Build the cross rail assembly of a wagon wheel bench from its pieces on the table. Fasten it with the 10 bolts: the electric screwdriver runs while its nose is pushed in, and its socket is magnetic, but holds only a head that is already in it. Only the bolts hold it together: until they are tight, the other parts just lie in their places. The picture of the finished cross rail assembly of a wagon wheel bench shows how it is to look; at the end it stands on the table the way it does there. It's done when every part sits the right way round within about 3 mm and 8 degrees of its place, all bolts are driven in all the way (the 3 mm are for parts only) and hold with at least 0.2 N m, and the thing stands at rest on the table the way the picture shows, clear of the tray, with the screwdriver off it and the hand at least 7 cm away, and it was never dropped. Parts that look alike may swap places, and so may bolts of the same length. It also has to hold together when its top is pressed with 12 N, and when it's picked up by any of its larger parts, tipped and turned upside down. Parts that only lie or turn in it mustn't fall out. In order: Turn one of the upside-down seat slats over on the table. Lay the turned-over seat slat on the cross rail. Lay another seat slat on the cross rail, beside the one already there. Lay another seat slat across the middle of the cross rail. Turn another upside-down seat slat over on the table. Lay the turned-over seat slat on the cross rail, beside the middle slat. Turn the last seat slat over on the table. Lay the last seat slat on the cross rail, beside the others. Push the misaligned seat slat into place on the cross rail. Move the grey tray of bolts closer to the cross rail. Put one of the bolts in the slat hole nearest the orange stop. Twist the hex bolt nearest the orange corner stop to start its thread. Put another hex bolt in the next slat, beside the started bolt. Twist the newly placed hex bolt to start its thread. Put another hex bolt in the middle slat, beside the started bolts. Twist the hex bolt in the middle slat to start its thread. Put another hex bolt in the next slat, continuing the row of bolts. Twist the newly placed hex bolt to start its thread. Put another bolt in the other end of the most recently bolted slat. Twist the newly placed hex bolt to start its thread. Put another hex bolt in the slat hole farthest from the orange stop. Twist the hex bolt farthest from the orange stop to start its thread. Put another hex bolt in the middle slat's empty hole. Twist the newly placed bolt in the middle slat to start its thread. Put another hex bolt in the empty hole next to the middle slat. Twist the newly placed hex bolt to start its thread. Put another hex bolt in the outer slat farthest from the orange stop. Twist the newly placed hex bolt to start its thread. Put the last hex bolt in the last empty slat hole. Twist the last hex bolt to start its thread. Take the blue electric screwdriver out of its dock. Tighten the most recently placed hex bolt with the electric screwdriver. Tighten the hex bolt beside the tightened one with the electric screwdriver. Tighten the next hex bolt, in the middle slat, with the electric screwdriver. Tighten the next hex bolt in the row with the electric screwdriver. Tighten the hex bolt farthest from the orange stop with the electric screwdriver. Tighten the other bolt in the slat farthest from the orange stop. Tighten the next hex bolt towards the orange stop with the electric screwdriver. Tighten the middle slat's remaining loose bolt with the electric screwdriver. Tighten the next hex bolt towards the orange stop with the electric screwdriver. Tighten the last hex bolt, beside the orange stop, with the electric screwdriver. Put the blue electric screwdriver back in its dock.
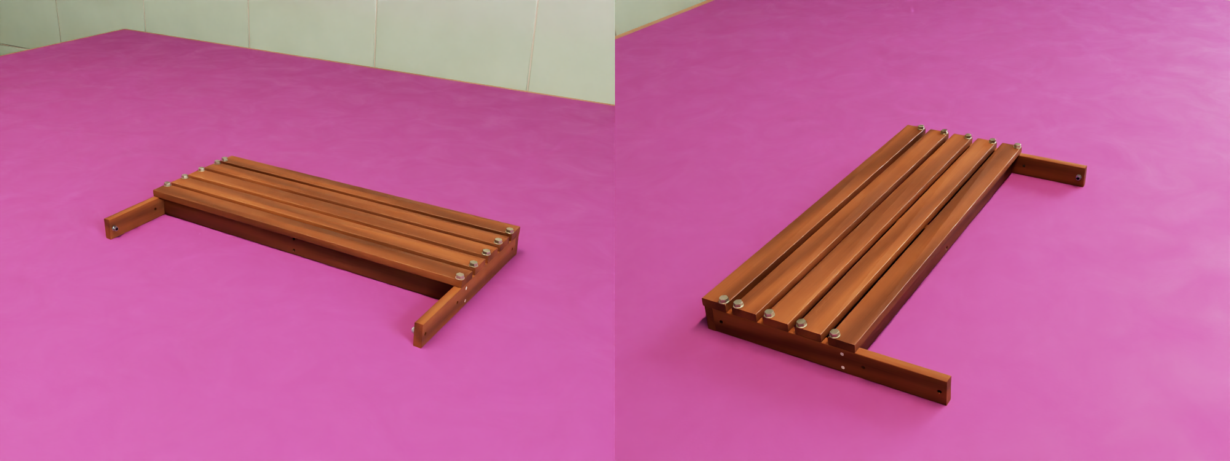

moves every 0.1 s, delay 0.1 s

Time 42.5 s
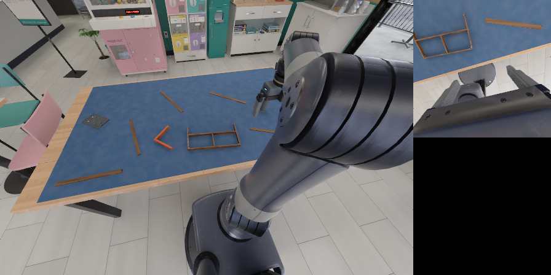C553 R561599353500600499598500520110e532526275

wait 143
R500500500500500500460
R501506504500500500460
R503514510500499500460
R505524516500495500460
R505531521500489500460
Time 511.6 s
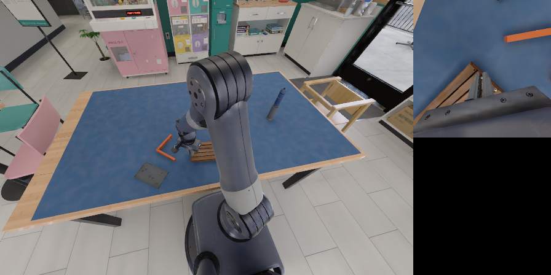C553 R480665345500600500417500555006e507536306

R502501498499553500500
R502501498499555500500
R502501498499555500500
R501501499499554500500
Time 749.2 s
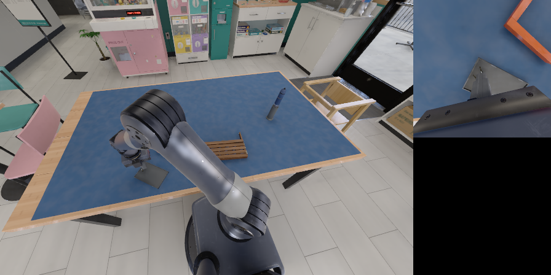C553 R421667330500600500593500538000e477551301

hold
hold
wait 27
R502496500500500500512
R505488502499501500500
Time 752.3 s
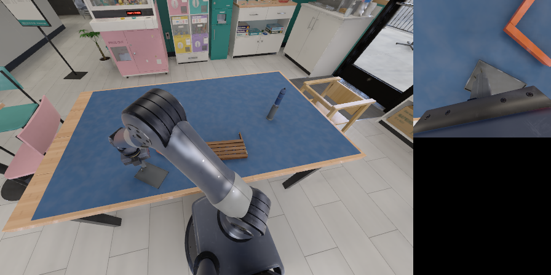C553 R421666330500600500593500538000e477551301

R512484505496504499500
R522489510489509497500
R526498513486511496500
R523503512488509496500
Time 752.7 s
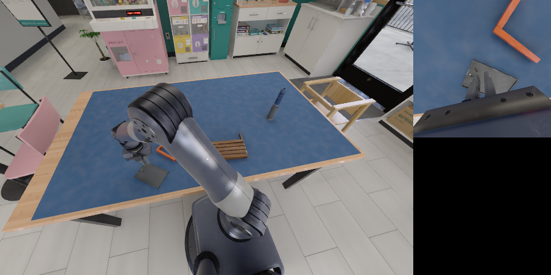C553 R428662334503599489596501529012e482550306

R516504508492506497500
R508502503497503499500
hold
hold
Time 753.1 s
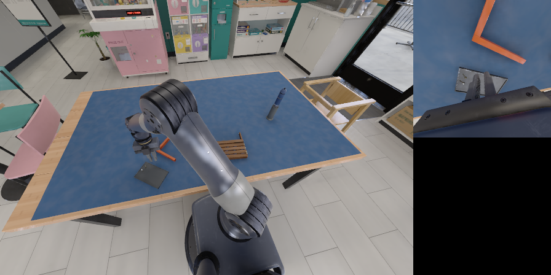C553 R433663336505598479598500521012e483551309

hold
hold
hold
hold
hold
hold
hold
hold
R501499500
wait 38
R500494499
R498485497501499500500
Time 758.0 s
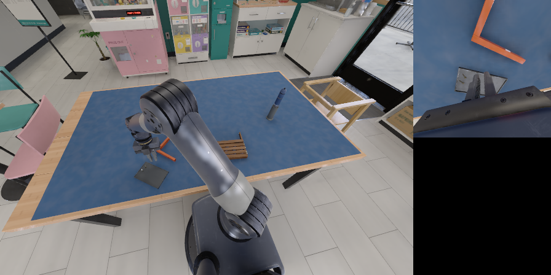C553 R433663336505598479598500521012e483551309

R496483496508497500500
R495488497516495501500
R494493497520492501500
R493496497523490501500
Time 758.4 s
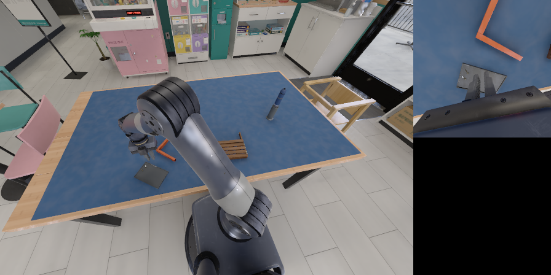C553 R431657335505600495596497527012e485545301

R492498496523489503500
R490499495522488506500
R488501493520486508500
R487502491518483509500
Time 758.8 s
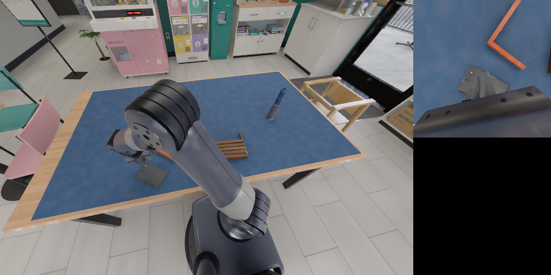C553 R426657334496596529591491541012e485542291

R485503490515481512500
R484506488510479513500
R487512488505481511500
R491519489501486508500
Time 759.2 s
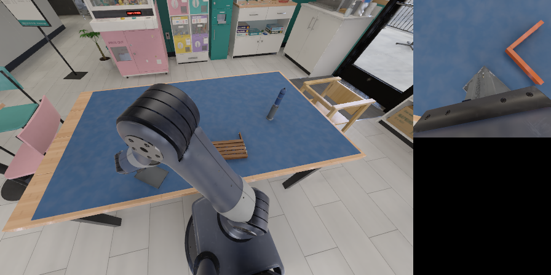C553 R419659329470586542576496565012e485541288

R495521492499492504500
R498518497499497501500
R500511500
R501504500
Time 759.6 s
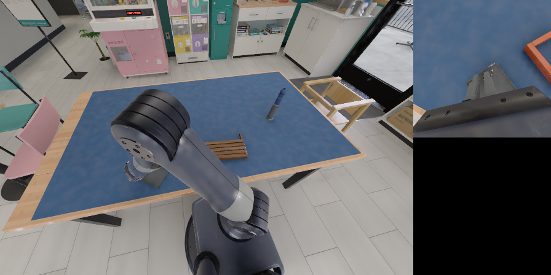C553 R417668326461584537569500572012e480545290

R501500500
hold
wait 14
R501500500
R501501500
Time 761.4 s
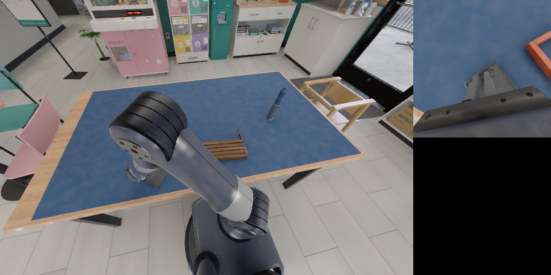C553 R417668326461584538569500572012e480545290

R500502500
R500503500
R501504500
R501503500
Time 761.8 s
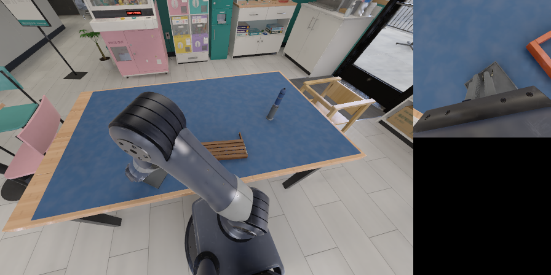C553 R417670326461584538569500572012e479546291

R501502500
R501501500
hold
hold
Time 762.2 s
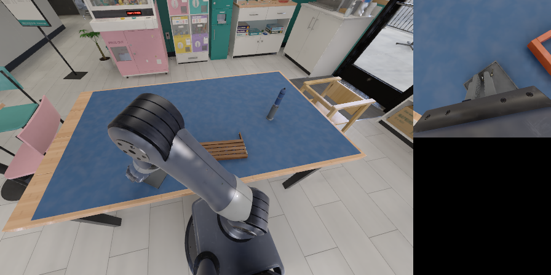C553 R417671326461584538569500572012e478547291

R501500500500500500497
hold
R501500500500500500497
hold
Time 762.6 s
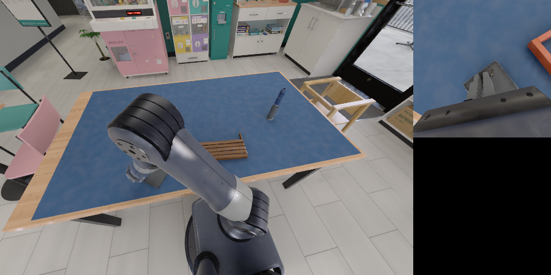C553 R417671326461584538569500572007e478547291

hold
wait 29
R502497500
R504488501
R509479504502499498500
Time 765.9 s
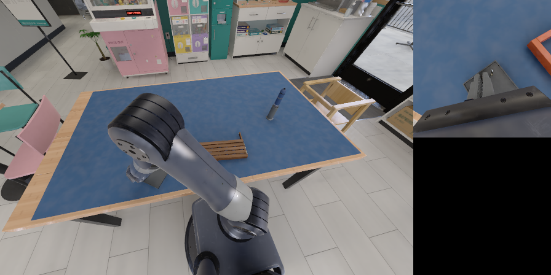C553 R417670326461584537569500572006e480545290

R522477508508495491500
R533479511513492484500
R537484512514489477500
R537491511512488473500
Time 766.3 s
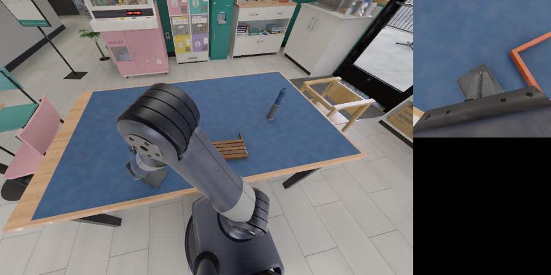C553 R428660330472584546561479577006e488539288

R537494511508489471500
R537495510504490470500
R537496509500490470500
R537497509496491470500
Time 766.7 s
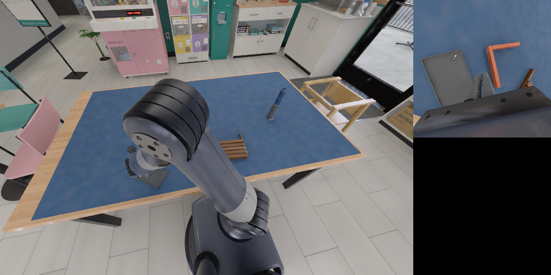C553 R443658335500586551531451581006e489538288

R536497508492493471500
R535497507488494473500
R533498506484494476500
R532498505481495478500
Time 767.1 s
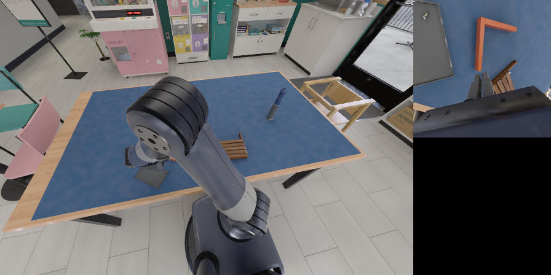C553 R459657338531586540501457590006e488540293

R531497504479496481500
R530498503479497484500
R529502503480499488500
R525507502484501491500
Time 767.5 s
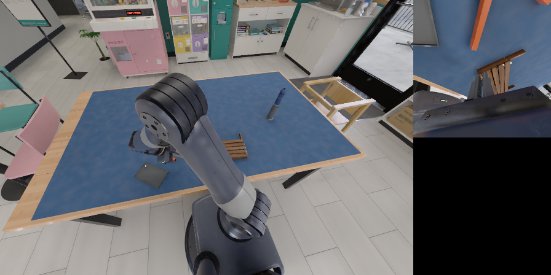C553 R472656339553584516489489599006e488543301

R516513502492501495500
R507515501498501498500
hold
R501502500
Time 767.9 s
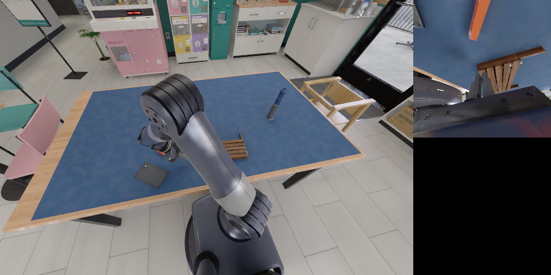C553 R477660338559581505490501599006e485546304

hold
hold
hold
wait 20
R503500500
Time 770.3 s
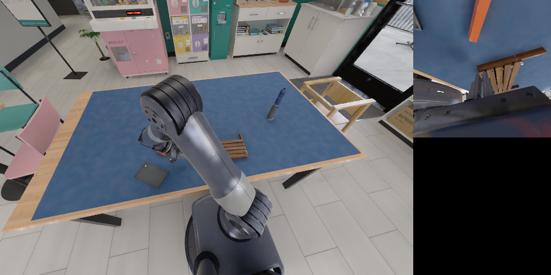C553 R477662340558581506490500599006e485547306

R505501501
R505501502
R505502502
R506502501
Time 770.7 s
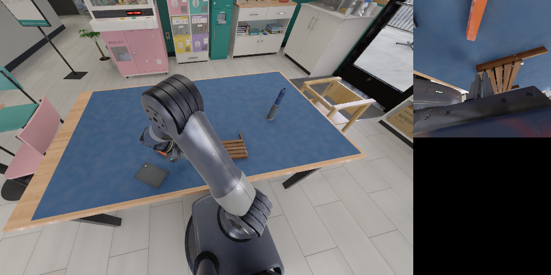C553 R479661339558581506490500600006e486546304

R506502501
R505501502
R505502502
R503503501
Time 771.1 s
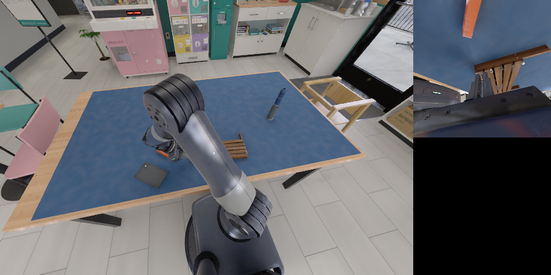C553 R481662339558581506490500599006e486546305

R501503500
R500502499
R501502499
R501502500
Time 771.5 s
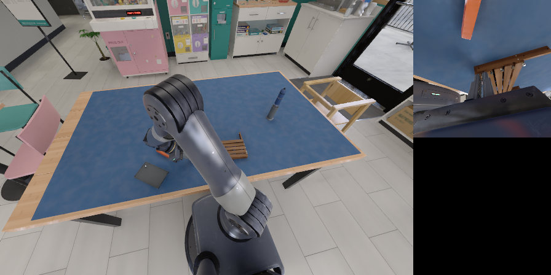C553 R481664339558581506490500599006e486547306

R501501500500500499500
R501500500500500497500
R500500500500500495500
R500500500501500493500
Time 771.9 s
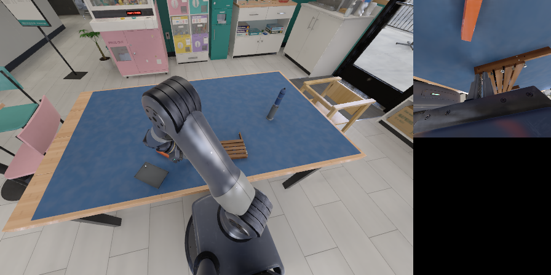C553 R480664339562578506490501599006e483549307

R501500499501500492500
R501500499501500492500
R501500500501500493500
R501500500501500494500
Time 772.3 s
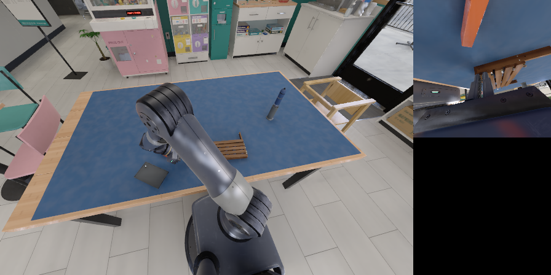C553 R481665342571570507490500600006e479554310

R501501499500500495500
hold
R501501499
R501501498
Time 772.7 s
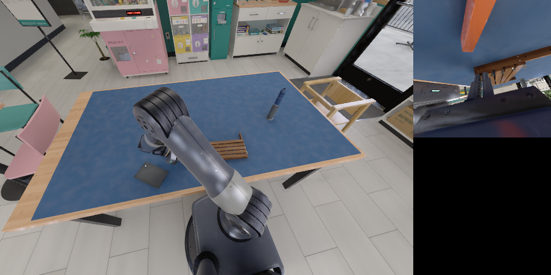C553 R481666341574567507490501600006e477556310

R501502498
R501502500
hold
hold
